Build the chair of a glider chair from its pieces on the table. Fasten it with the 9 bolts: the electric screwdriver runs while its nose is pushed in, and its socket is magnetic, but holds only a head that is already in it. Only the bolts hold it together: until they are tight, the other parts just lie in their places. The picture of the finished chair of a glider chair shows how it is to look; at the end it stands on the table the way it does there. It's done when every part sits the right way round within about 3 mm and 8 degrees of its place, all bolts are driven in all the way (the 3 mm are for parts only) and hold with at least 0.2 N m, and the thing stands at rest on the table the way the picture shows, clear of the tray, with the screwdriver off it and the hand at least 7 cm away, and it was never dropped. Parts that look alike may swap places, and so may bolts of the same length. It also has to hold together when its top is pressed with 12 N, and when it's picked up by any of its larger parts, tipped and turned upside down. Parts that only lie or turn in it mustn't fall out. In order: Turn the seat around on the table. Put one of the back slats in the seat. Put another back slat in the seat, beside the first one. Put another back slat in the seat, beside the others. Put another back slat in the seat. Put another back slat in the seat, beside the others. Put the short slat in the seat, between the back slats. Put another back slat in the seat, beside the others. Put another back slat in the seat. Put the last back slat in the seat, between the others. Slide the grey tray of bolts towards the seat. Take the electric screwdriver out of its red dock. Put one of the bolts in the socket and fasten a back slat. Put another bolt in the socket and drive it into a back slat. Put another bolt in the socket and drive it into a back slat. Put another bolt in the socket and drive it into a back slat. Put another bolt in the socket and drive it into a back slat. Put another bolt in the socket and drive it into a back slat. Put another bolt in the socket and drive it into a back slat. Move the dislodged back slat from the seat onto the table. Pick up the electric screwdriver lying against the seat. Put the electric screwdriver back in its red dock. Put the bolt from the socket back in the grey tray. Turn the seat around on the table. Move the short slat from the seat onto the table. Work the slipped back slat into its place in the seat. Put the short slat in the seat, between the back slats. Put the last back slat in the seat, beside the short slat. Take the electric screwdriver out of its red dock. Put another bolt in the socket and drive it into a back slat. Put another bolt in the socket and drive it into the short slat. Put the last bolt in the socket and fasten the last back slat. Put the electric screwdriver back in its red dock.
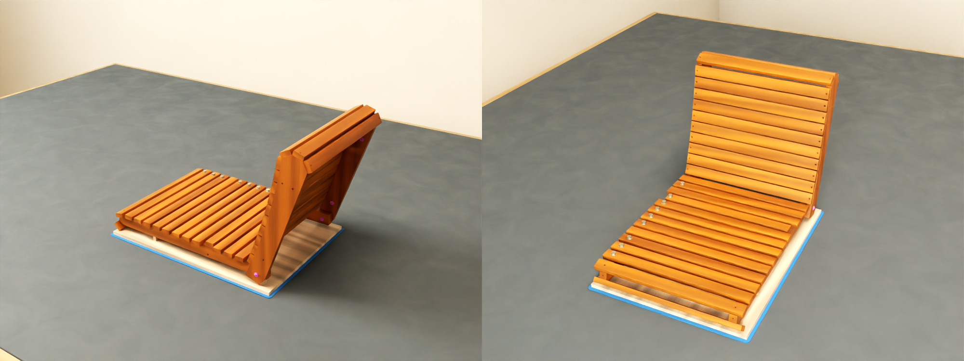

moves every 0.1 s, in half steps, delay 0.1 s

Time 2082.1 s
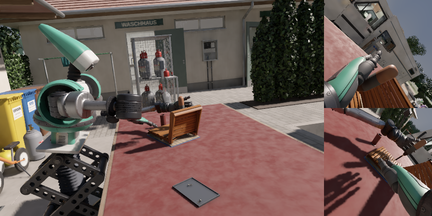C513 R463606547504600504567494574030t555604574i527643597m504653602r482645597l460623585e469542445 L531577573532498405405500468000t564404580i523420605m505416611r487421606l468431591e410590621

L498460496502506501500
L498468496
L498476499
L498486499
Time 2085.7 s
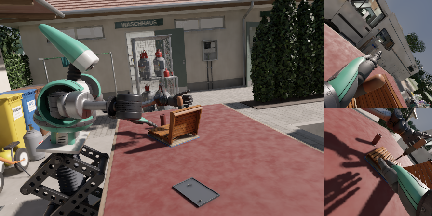C513 R463606547504600504567494574030t555604574i527643597m504653602r482645597l460623585e469542445 L531568572529500404404500471000t564404580i523420605m505416611r487421606l468431591e412585626

hold
hold
hold
hold
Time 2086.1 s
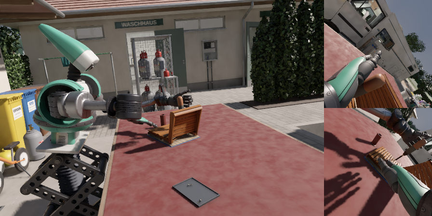C513 R463606547504600504567494574030t555604574i527643597m504653602r482645597l460623585e469542445 L531568572529500404404500471000t564404580i523420605m505416611r487421606l468431591e412585626

hold
hold
hold
hold
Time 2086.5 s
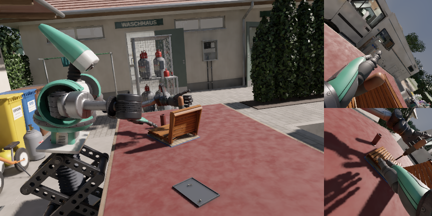C513 R463606547504600504567494574030t555604574i527643597m504653602r482645597l460623585e469542445 L531568572529500404404500471000t564404580i523420605m505416611r487421606l468431591e412585626

hold
hold
hold
hold
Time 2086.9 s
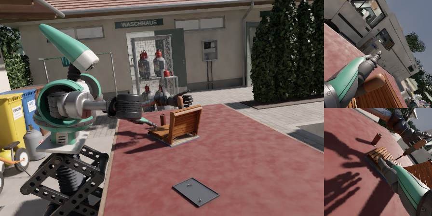C513 R463606547504600504567494574030t555604574i527643597m504653602r482645597l460623585e469542445 L531568572529500404404500471000t564404580i523420605m505416611r487421606l468431591e412585626

hold
hold
hold
hold
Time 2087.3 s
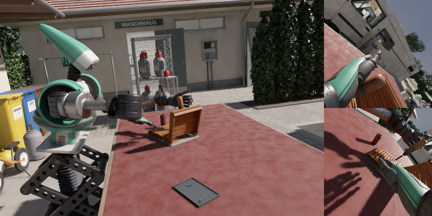C513 R463606547504600504567494574030t555604574i527643597m504653602r482645597l460623585e469542445 L531568572529500404404500471000t564404580i523420605m505416611r487421606l468431591e412585626

hold
hold
hold
hold
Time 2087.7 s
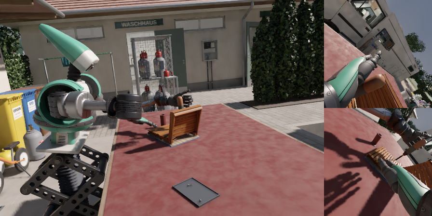C513 R463606547504600504567494574030t555604574i527643597m504653602r482645597l460623585e469542445 L531568572529500404404500471000t564404580i523420605m505416611r487421606l468431591e412585626

hold
hold
hold
hold
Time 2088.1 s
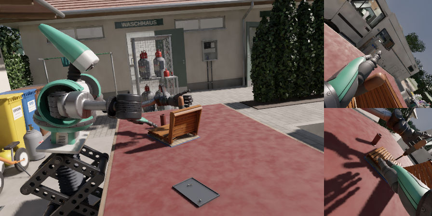C513 R463606547504600504567494574030t555604574i527643597m504653602r482645597l460623585e469542445 L531568572529500404404500471000t564404580i523420605m505416611r487421606l468431591e412585626

hold
hold
hold
hold
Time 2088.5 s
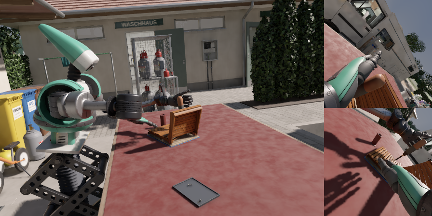C513 R463606547504600504567494574030t555604574i527643597m504653602r482645597l460623585e469542445 L531568572529500404404500471000t564404580i523420605m505416611r487421606l468431591e412585626

hold
hold
hold
hold
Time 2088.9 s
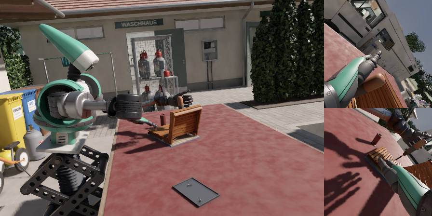C513 R463606547504600504567494574030t555604574i527643597m504653602r482645597l460623585e469542445 L531568572529500404404500471000t564404580i523420605m505416611r487421606l468431591e412585626

hold
hold
hold
hold
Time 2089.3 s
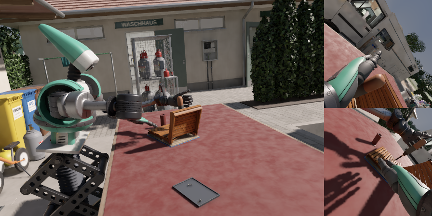C513 R463606547504600504567494574030t555604574i527643597m504653602r482645597l460623585e469542445 L531568572529500404404500471000t564404580i523420605m505416611r487421606l468431591e412585626

hold
hold
hold
hold
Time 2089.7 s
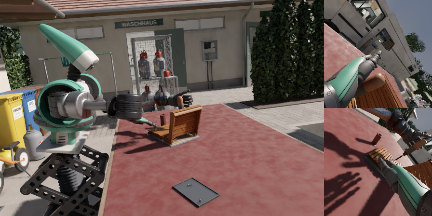C513 R463606547504600504567494574030t555604574i527643597m504653602r482645597l460623585e469542445 L531568572529500404404500471000t564404580i523420605m505416611r487421606l468431591e412585626

hold
hold
hold
hold
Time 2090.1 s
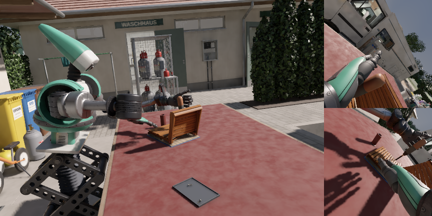C513 R463606547504600504567494574030t555604574i527643597m504653602r482645597l460623585e469542445 L531568572529500404404500471000t564404580i523420605m505416611r487421606l468431591e412585626

hold
hold
hold
R504502505501500498500
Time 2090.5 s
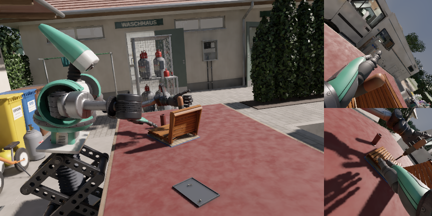C513 R463606547504600504567494574030t555604574i527643597m504653602r482645597l460623585e469542445 L531568572529500404404500471000t564404580i523420605m505416611r487421606l468431591e412585626

R523508520504500498500
R542516537505500496500
R551518543509500494500
R549516542512500489500
